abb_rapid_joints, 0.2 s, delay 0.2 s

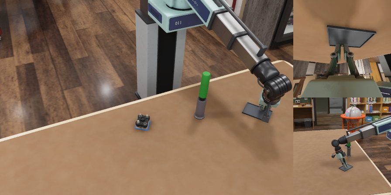R joints -3 75 116 116 20 -94 44, 640 107 30, -35 32 -88, -68 -73 0, 8. Torso joints 685. Base. Camera 1270 -720 879, -69 30 -66, 40 92 0
MoveAbsJ [-2.9,74.6,116.3,116.5,20.2,-94.4,44.1], vmax, fine, tool0;
g_MoveTo 8.1;
Set_torso [685.0];
Set_base [0.0,0.0,0.0];

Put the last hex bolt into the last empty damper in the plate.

MoveAbsJ [-1.0,73.7,102.7,102.9,24.6,-88.1,57.2], vmax, fine, tool0;
g_MoveTo 6.6;
